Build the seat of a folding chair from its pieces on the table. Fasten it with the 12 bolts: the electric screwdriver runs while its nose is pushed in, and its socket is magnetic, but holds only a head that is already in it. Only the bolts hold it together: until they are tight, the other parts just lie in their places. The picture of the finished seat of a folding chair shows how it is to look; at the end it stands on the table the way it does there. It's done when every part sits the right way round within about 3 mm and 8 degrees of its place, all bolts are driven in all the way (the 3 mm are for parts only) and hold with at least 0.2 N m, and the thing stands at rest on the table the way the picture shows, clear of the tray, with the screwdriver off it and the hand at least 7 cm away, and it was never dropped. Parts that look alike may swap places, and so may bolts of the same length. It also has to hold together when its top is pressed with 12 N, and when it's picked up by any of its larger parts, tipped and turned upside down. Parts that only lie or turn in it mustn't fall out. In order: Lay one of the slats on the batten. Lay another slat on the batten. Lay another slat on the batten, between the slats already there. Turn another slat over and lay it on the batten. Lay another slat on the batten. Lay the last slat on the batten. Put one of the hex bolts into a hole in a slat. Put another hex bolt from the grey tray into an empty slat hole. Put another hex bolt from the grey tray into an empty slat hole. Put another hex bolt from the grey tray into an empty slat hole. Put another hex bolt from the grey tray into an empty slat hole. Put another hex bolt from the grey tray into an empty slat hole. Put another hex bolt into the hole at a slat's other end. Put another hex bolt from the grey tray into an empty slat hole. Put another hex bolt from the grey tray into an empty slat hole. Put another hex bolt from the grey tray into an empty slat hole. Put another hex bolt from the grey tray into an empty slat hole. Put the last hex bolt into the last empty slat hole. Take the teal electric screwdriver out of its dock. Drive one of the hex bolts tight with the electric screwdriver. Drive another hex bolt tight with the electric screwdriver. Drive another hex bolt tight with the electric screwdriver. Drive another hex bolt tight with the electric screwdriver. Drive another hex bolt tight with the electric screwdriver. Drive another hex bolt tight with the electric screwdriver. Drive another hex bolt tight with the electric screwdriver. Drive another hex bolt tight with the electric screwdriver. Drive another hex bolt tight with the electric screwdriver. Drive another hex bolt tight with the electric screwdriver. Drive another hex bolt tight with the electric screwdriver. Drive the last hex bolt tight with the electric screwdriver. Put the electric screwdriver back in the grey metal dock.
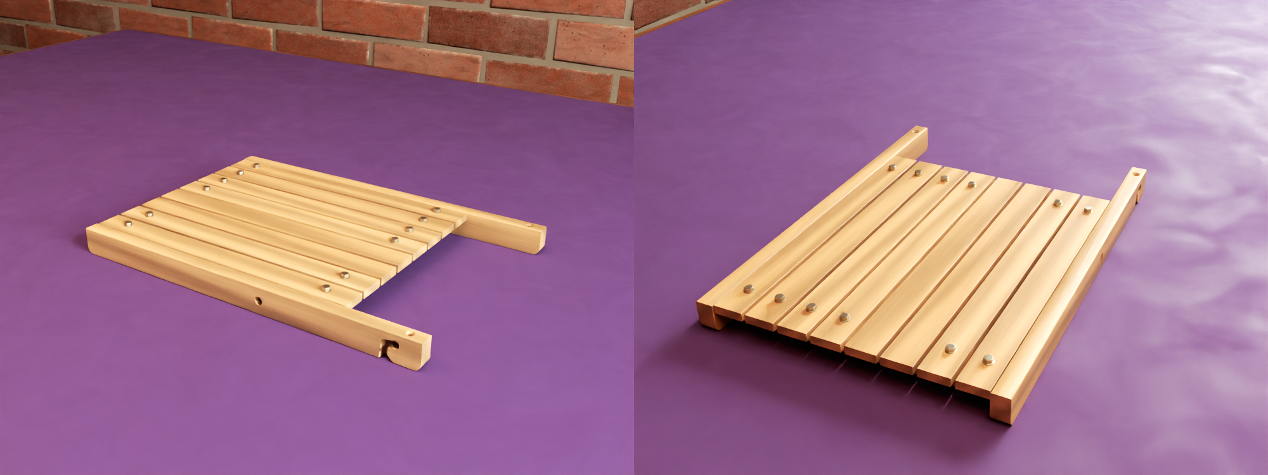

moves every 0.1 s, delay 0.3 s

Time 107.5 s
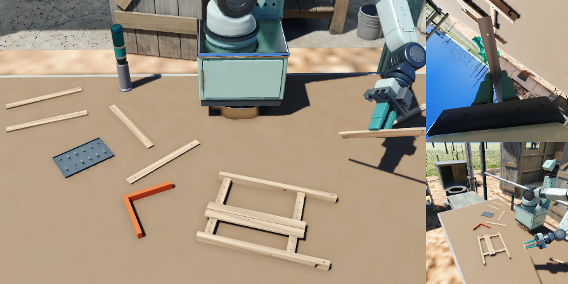C541 R595680462452538421567574495020e599611572

R473515497509528488500
R474515497508528487500
R474514496507528486500
R473513496506529485500
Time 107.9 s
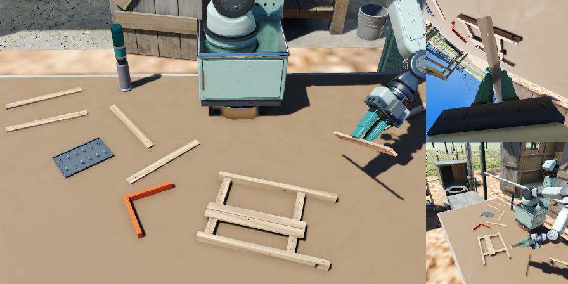C541 R584686461434556450572565478020e598604552

R474513496504528485500
R474514497502528485500
R472515497500528485500
R472515498499528485500
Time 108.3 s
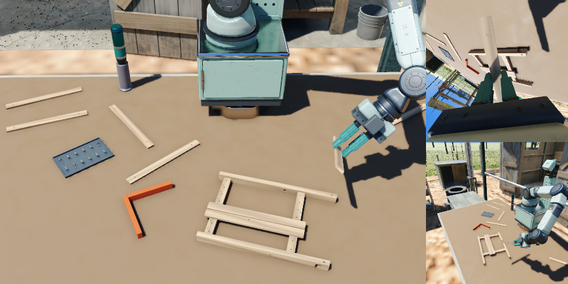C541 R573692460434574486570553453020e593599531

R473514499497528485500
R472513497495528485500
R473513496494527486500
R473514497493528487500
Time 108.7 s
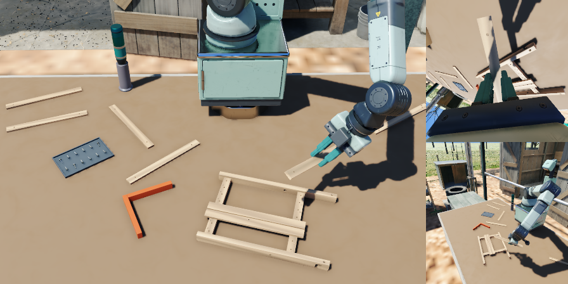C541 R561699459452587511554539425020e584594515

R473514498491528488500
R474514498490528489500
R473514497489528490500
R475513497489525491500
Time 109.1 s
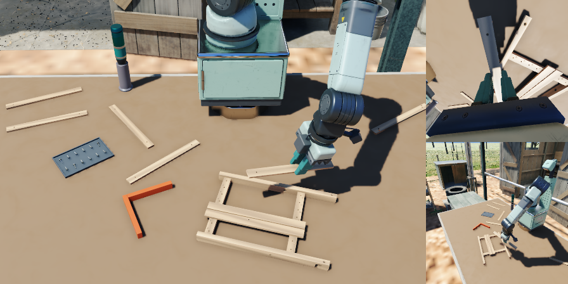C541 R549705457477596517524522405020e572588502

R479514498490521494500
R484514498492516496500
R490514499496509498500
R496512499498504499500
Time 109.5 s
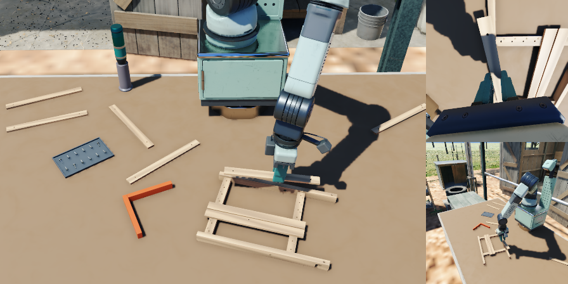C541 R538711456496600506486505401020e558583493

R499509500
R500504500
hold
hold
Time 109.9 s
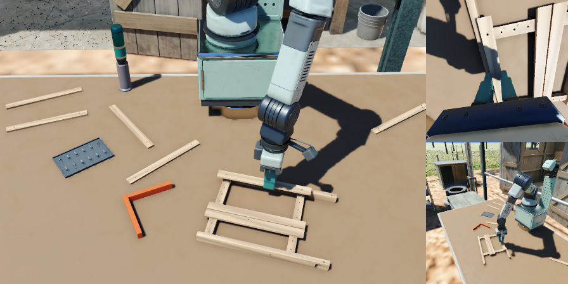C541 R534717455500600500474500404020e550584487

R500500500
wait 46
R500501500
R500502499
R500503499
R500504499
R500505500
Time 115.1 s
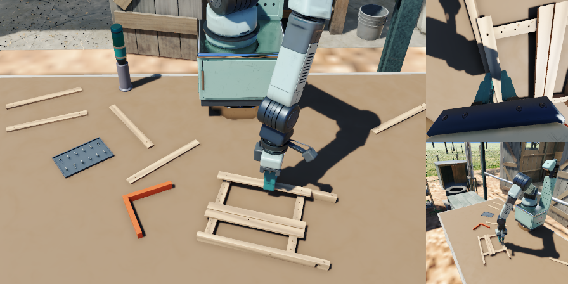C541 R534717456500600500474500403020e549584486

R501504500
R501503500
hold
R500500501
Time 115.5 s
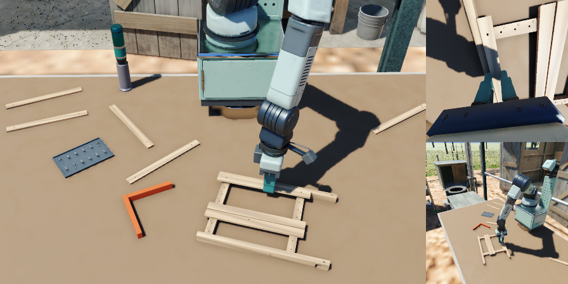C541 R534719455500600500474500403020e549586485

hold
hold
hold
hold
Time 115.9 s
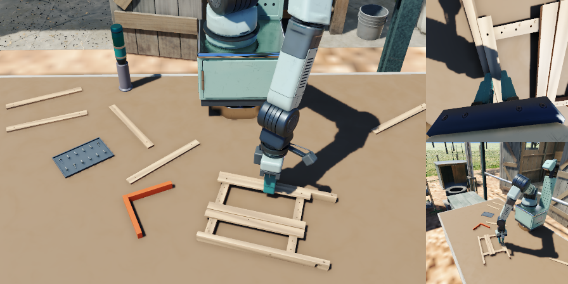C541 R534720455500600500474500403020e549586484

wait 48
R500500501500501500500
hold
R500500501500501500500
hold
hold
hold
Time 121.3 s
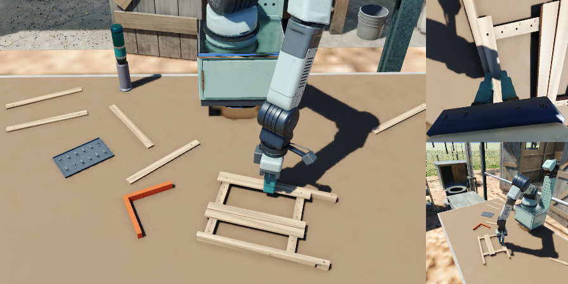C541 R534720456500600500473500404020e548586484

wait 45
R500500500500500500515
R500500500500500500504
hold
hold
hold
hold
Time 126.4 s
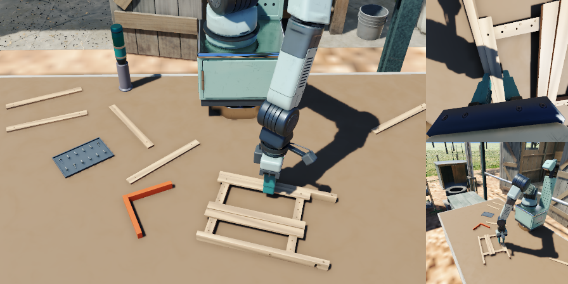C541 R534720456500600500473500404024e548586484

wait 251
R500499500
R499496501
R497493501500499500512
R490490501500496500500
R481488502500493500500
R471487503500489500500
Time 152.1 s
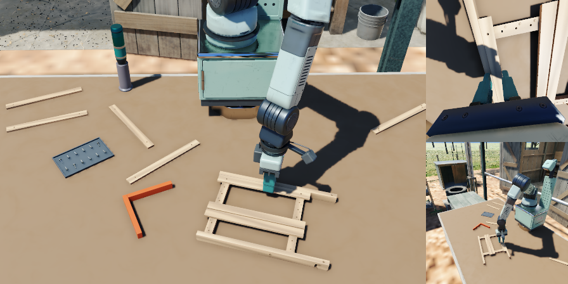C541 R534719456500600500473500404024e548585485

R463489506500486500500
R457493509500484500500
R455496512500483500500
R455498513501482500500
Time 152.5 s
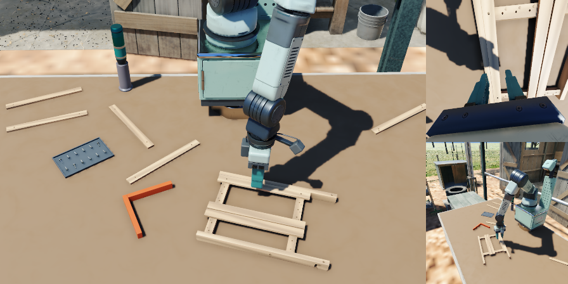C541 R524714457500600499486499401036e541580485

R457499514501482500500
R456500517500483500500
R457500519500483500500
R460500522500482500500
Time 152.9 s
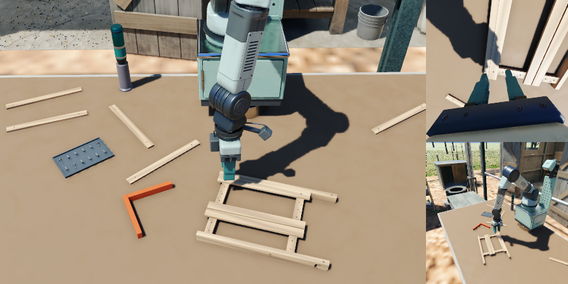C541 R505712462500600500512500401036e521576483

R461501525500482500500
R464504526500483500500
R465506527500483500500
R468509527500484500500
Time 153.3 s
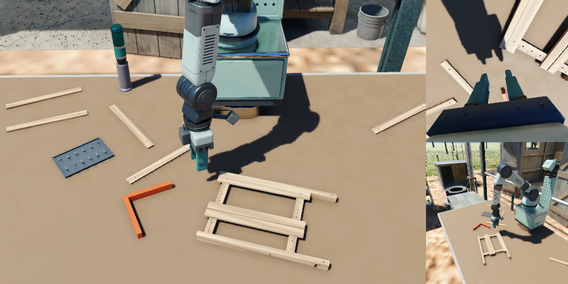C541 R486712471500600499538500408036e498574484

R473512525500487500500
R479513520500490500500
R487511513501494500500
R493508506501497500500
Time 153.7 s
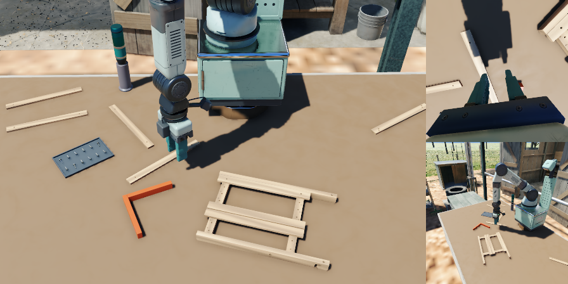C541 R471715482500600499560499420036e478575490

R497506502
hold
hold
R500500500
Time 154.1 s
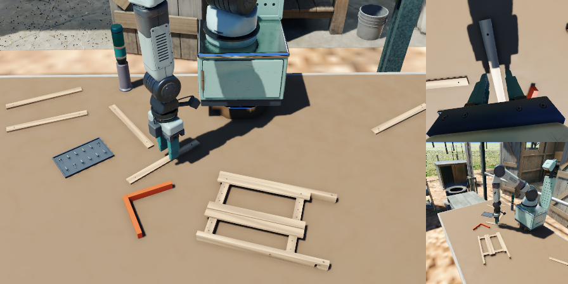C541 R466720487500600500567500425036e468579492

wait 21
R500502500
R500505501
R499509501
R500511502
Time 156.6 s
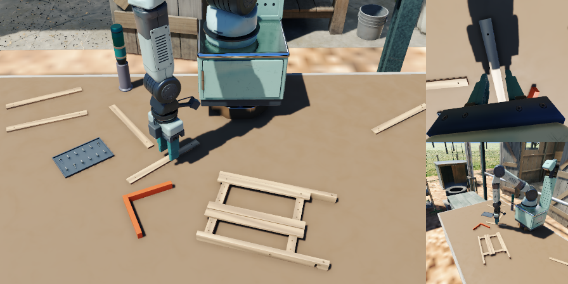C541 R466720487500600500566500425036e467580492

R500509501
R500507500
R500505500
R500503501
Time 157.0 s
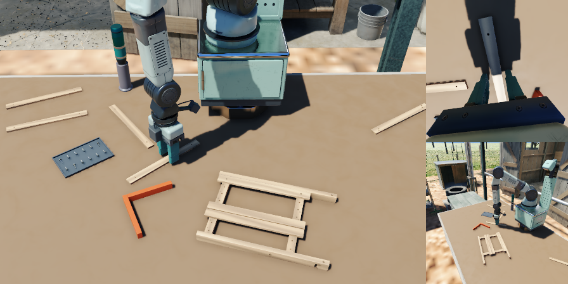C541 R466724488500600500566500425036e465583491

R500502501
hold
hold
hold
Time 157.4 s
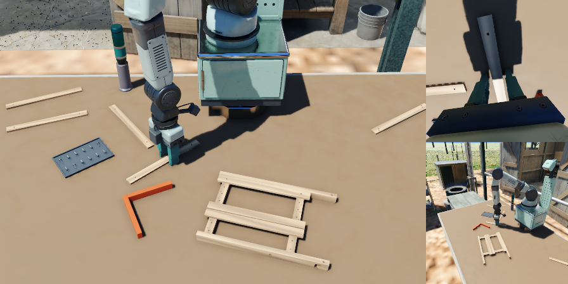C541 R466726488500600500566500425036e464585490

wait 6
R501501500500501500492
hold
R500499500500500500500
R499498500
R500498500
R500498500
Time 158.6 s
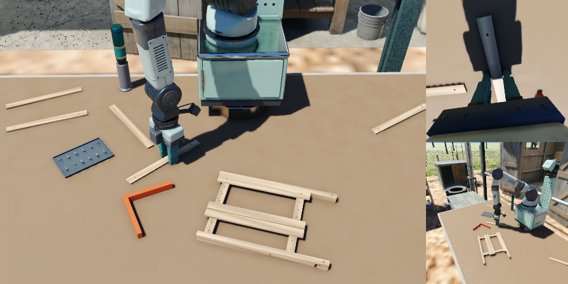C541 R466726488500600500566500425028e464586490

hold
hold
R500500500500500500486
hold
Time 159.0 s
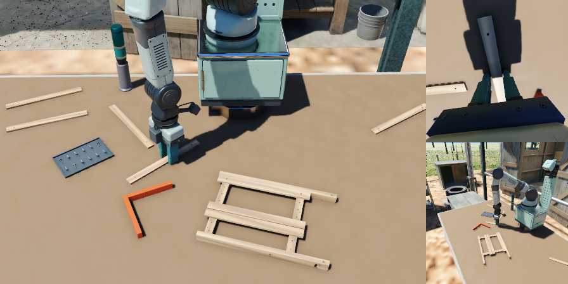C541 R466725488500600500566500425028e464585491

hold
hold
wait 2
R500500500500500500491
hold
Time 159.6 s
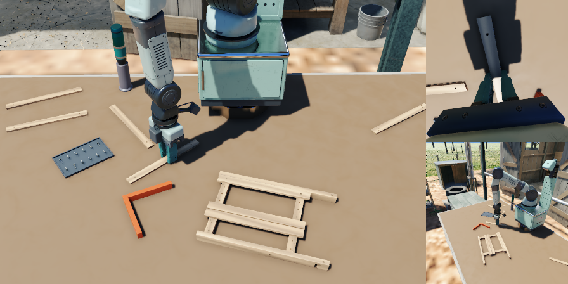C541 R466725488500600500566500425020e464585491

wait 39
R500498500
R501495499
R500490498
R499483497499499500500
R498475494497499501500
R497467490496499502500
R497461486495497503500
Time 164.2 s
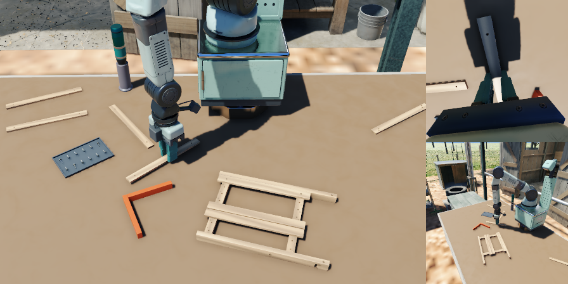C541 R466723488500600500566500425020e466582491

R495458482493496504500
R495458479491496505500
R495458476489496505500
R496461471487495506500
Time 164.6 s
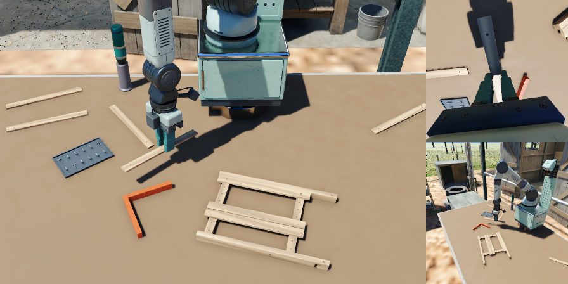C541 R465709483497600494568497427020e473569498

R499469467484494507500
R503477464481492508500
R507486461478491508500e469507515
R512493459475490508500
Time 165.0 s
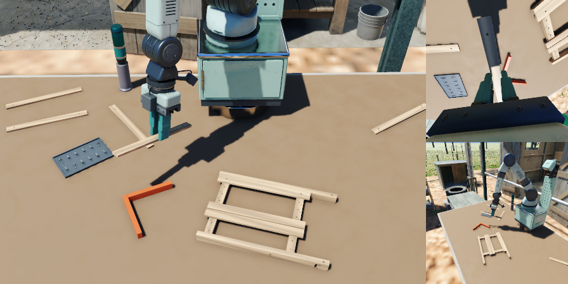C541 R463691473490597478573492432020e480557510

R519497461473489507500
R525499463472489506500
R531500467472490505500
R536498473473490504500
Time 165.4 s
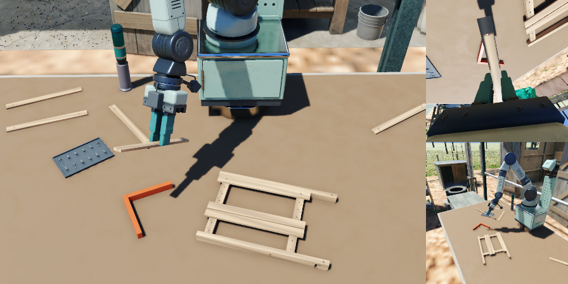C541 R466684456484583447583482447020e470559516

R541495478473490503500
R541493482476491502500
R539491485480492501500e495544471
R531492490484494501500
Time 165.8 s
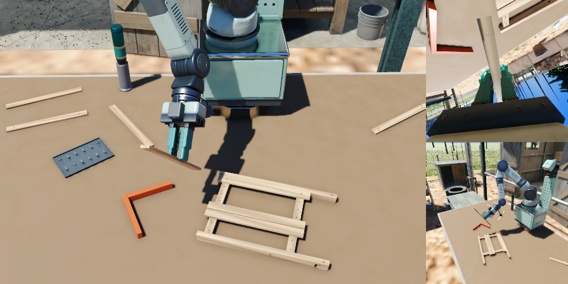C541 R479683442489554416591472471020e456576505

R522494494489496500500
R513496498494498500500
hold
R501500500
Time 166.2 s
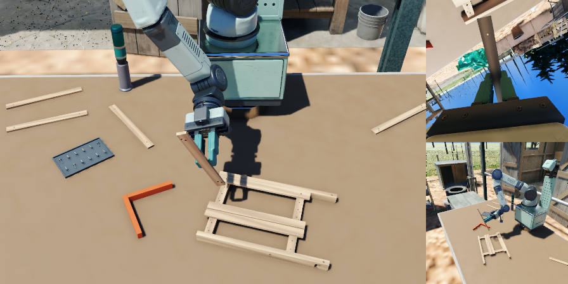C541 R495679435499526403594468490020e454594493

hold
hold
hold
hold
hold
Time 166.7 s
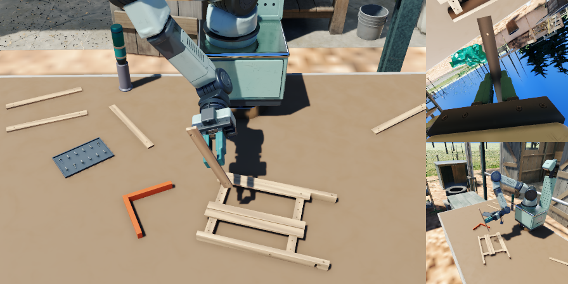C541 R498678435500521402594468494020e454597491

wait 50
R501501499501498500500
R502503498503496501500
R503506497507491501500
R505510497511487501500
R507513496515483502500
R508515495517479504500
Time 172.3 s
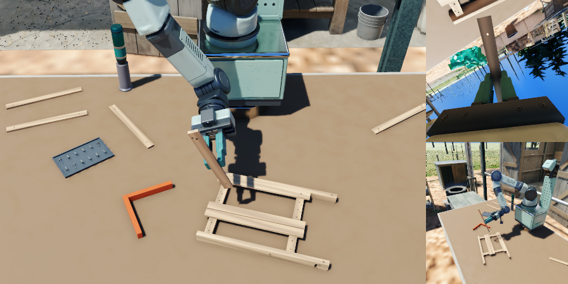C541 R499679434505524403595469497020e455595492

R508515495518478506500
R508515495518478507500
R509516495517478508500
R508516496516478509500
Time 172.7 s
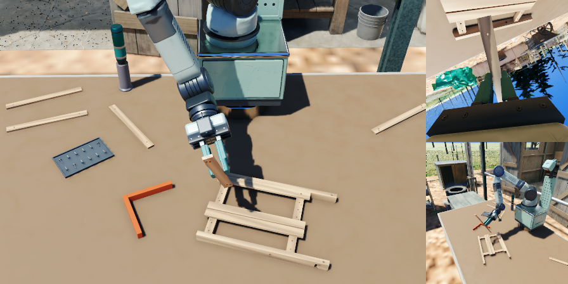C541 R502685432528545415595472516020e456585497

R506513496514481509500
R504510497511486508500
R504509498508489507500
R504509498506489507500
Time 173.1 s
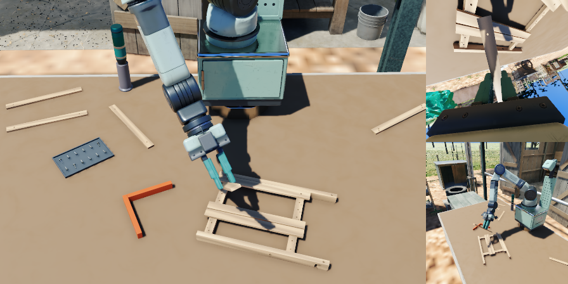C541 R506691430545568441588477541020e456582500

R505510497507486509500e482533498
R507513496510482512500
R508515495511479514500
R509515495510478516500
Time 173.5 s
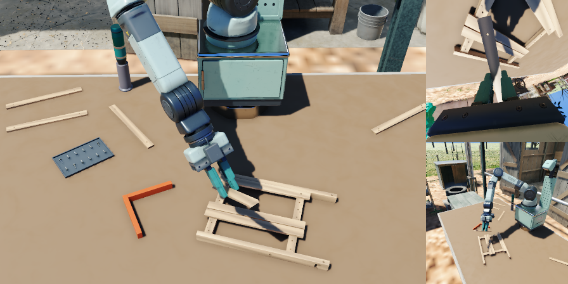C541 R507696428545579458582481553020e447592502

R509515495508478517500
R508515495506479517500
R508515494505479518500
R508516494504479518500
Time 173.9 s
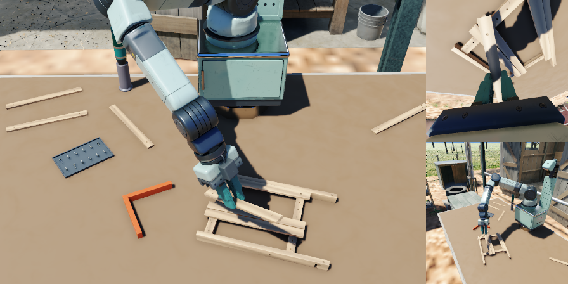C541 R511702426535592484565488575020e448604493

R508516495502481516500
R506517496501485513500
R504517497500489510500
R502516499500494506500
